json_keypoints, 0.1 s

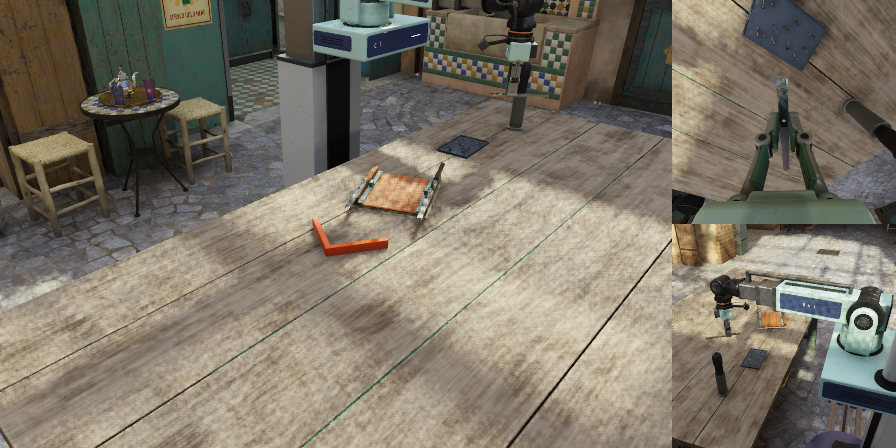R 614 -50 175, 0 0 -100, -60 80 1, 12. Base. Camera 1290 -1474 610, -60 63 -50, 73 68 0
{"arm": {"points": [614.6, -50.1, 295.4, 623.6, -62.2, 175.3, 604.8, -36.9, 175.5]}, "base": [0.0, 0.0, 0.000]}

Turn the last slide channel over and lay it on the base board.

{"arm": {"points": [594.5, -115.5, 295.0, 601.3, -122.1, 174.9, 586.1, -108.7, 175.0]}}
